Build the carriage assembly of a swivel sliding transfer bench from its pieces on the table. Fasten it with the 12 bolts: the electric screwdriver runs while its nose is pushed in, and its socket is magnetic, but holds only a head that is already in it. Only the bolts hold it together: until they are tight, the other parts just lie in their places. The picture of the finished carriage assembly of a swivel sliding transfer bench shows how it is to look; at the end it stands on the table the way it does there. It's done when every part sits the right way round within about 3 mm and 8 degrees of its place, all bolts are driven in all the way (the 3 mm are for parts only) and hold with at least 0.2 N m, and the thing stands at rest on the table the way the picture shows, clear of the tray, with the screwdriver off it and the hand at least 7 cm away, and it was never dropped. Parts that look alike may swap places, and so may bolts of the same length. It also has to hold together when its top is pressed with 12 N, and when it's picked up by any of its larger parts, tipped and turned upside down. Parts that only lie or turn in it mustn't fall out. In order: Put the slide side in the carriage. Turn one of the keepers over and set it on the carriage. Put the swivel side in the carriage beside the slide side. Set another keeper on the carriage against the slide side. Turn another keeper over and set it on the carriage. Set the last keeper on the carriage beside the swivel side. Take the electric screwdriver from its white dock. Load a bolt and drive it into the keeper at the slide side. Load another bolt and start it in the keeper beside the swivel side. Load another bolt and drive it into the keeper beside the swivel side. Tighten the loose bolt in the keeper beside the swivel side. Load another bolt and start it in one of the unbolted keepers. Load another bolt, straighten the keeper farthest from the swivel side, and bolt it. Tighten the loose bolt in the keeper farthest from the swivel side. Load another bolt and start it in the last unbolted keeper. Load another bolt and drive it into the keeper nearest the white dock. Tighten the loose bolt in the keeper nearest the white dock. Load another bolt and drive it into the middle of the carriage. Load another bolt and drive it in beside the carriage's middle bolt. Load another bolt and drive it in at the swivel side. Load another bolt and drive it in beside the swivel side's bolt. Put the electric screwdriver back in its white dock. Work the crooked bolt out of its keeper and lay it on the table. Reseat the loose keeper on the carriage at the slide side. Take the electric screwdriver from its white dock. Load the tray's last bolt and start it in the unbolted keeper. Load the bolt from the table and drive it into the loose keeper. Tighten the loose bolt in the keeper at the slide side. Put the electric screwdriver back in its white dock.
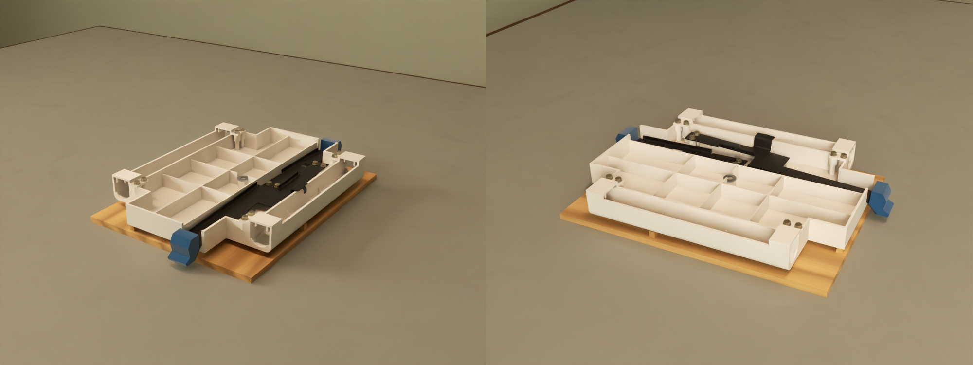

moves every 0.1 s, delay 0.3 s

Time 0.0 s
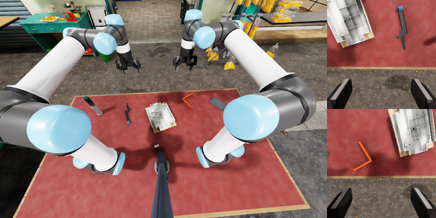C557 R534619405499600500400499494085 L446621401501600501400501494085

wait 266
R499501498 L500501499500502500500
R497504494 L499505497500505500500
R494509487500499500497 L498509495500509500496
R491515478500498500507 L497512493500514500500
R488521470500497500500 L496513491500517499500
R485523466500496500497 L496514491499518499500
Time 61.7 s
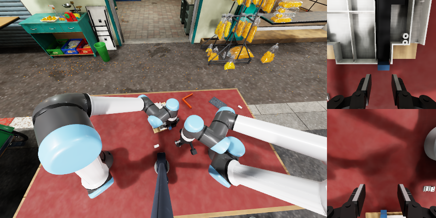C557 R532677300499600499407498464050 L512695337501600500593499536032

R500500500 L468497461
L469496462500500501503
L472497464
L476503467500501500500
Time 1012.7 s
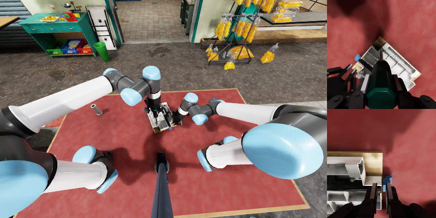C557 R521699346470595489537501407012 L487654344500600497410501544033

hold
hold
hold
hold
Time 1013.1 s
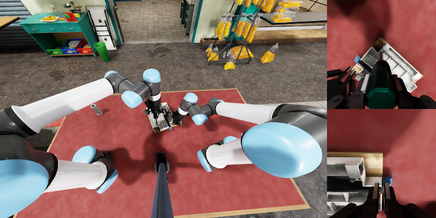C557 R521699346470595489537501407007 L487655344500600497410501544033

hold
hold
hold
hold
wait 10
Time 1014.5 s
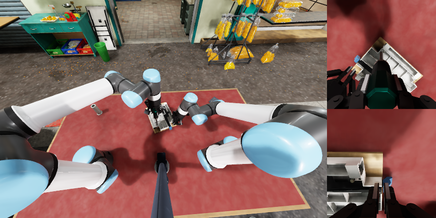C557 R521699346470595489537501407007 L487655344500600497410501544033

hold
hold
hold
hold
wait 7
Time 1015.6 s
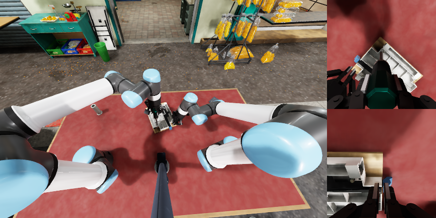C557 R521699346470595489537501407007 L487655344500600497410501544033

hold
hold
hold
hold
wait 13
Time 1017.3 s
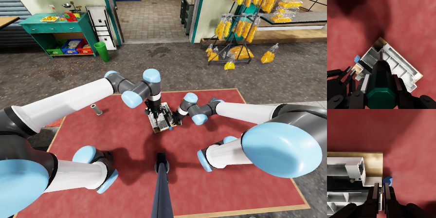C557 R521699346470595489537501407007 L487655344500600497410501544033

hold
hold
hold
hold
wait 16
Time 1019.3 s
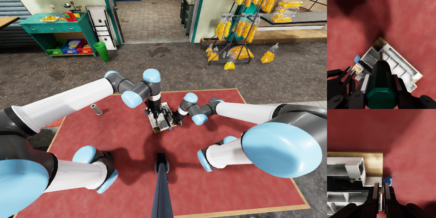C557 R521699346470595489537501407007 L487655344500600497410501544033

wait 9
R500502500 L499500499
R500507499 L499501498
R501514499500500499500 L499502498499500501500
R501520499 L498503497
R501520500 L498502498
R500515499 L499500499499500500500
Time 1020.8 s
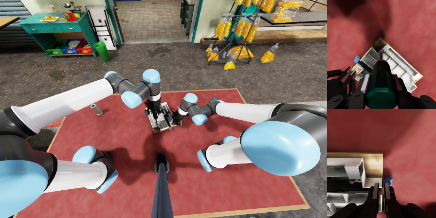C557 R521702346471595489537500407007 L486655343499600496410501544033

R500509499
R500506499
R500506499
hold
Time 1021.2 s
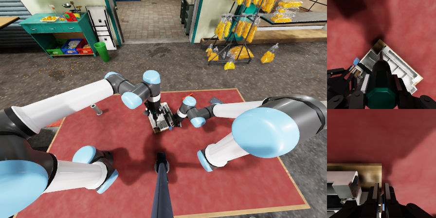C557 R521709346471595489537500407008 L486656343499600495410501544033

hold
hold
hold
hold
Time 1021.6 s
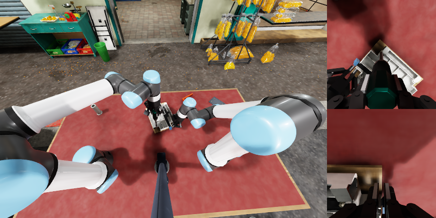C557 R521709346471595490537502407008 L486656343499600495410501544033

hold
hold
hold
hold
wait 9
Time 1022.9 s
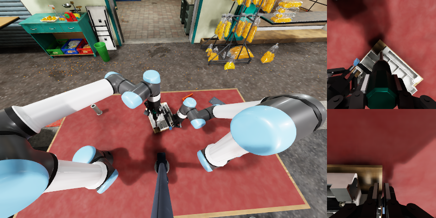C557 R521709346471595491537502407008 L486656343499600495410501544033

hold
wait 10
L501500501
L502500503
L502500502
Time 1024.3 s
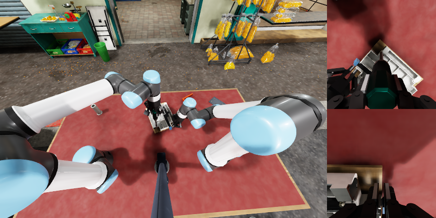C557 R521709346471595491537502407008 L486656343499600495410501544033

L501500501
L500500500
L500500500
L500500500
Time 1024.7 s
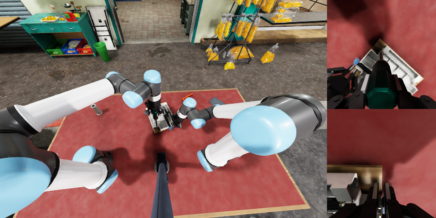C557 R521709346471595491537502407008 L487657344499600495410501544033

hold
L500500500
L500501500
hold
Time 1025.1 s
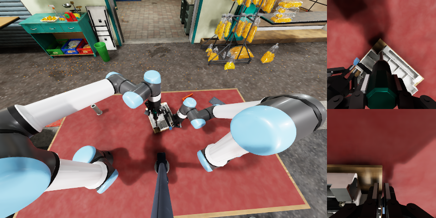C557 R521709346471595491537502407008 L486657344499600495410501544033

hold
L500500501
hold
L500500500
L500500500
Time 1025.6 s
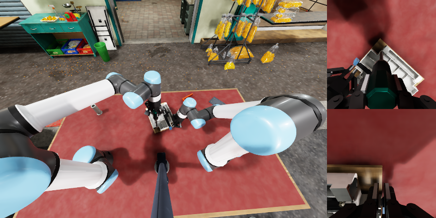C557 R521709346471595491537502407008 L486658344499600495410501544033

L500501500
hold
hold
L499500500
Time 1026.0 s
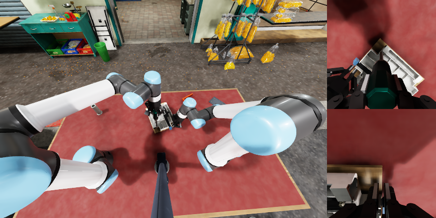C557 R521709346471595491537502407008 L487658344499600495410501544033

hold
L499500500
L500500499
L501500499
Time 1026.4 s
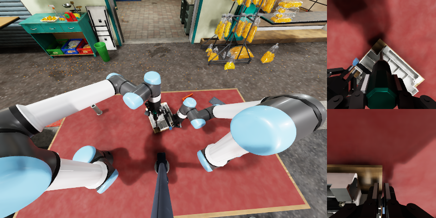C557 R521709346471595491537502407008 L486659344499600495410501544033

hold
L501501500
L501501501
hold
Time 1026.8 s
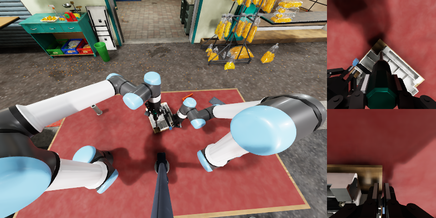C557 R521709346471595491537502407008 L486659343498600495410501544033

L499501501
hold
L499501500
L499500499
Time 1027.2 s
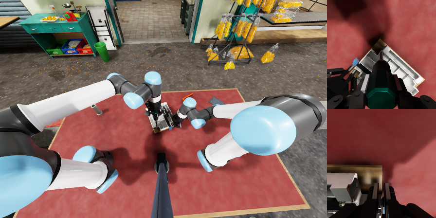C557 R521709346471595491537502407008 L487659344499600495410501544033

hold
hold
hold
hold
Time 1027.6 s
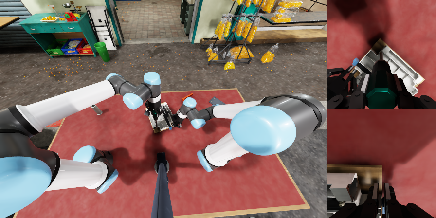C557 R521709346471595491537502407008 L486659344499600495410501544033

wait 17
L501500500
L501501500
hold
hold
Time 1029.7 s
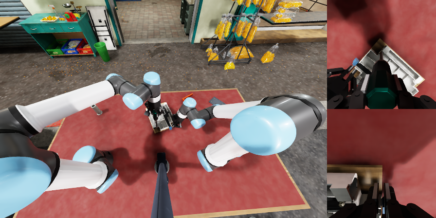C557 R521709346471595491537502407008 L486659344499600495410501544033

hold
hold
hold
hold
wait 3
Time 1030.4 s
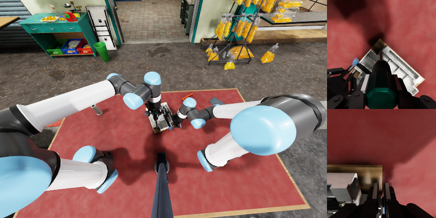C557 R521709346471595491537502407008 L486659344499600495410501544033

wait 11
L500502500
L500503500
L500504500
hold
L500503500
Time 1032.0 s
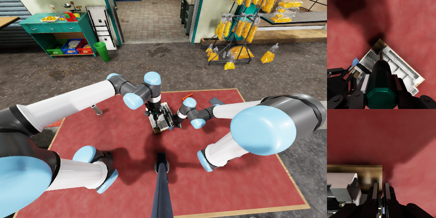C557 R521709346471595491537502407008 L486659344499600495410501544033

hold
L500504500
hold
hold
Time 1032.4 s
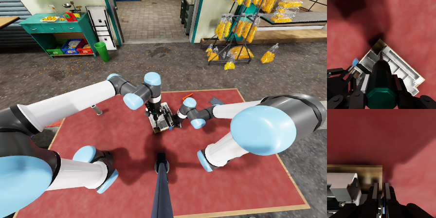C557 R521709346471595491537502407008 L486660344499600495410501544033

L499504500
hold
hold
L500504500
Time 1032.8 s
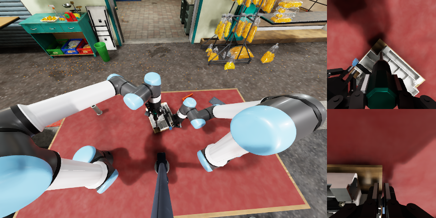C557 R521709346471595491537502407008 L486660344499600495410501544033

hold
hold
L500504500
hold
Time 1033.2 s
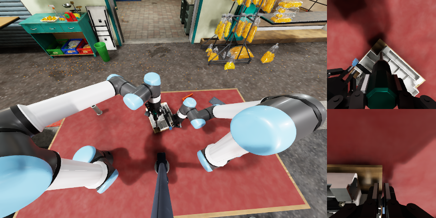C557 R521709346471595490537502407008 L486660344499600495410501544033

hold
hold
L500504500
hold
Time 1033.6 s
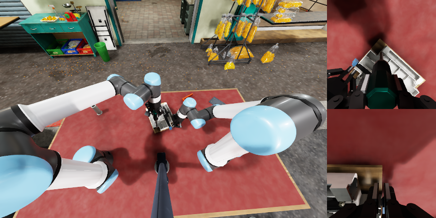C557 R521709346471595490537502407008 L486661344499600495410501544033

L500504500
hold
hold
L500504500
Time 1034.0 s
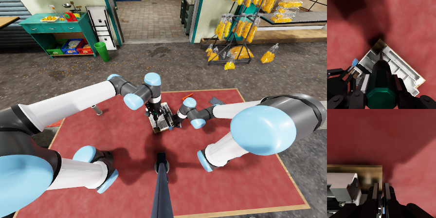C557 R521709346471595490537502407008 L486661344499600495410501544033

hold
hold
L500504500
hold
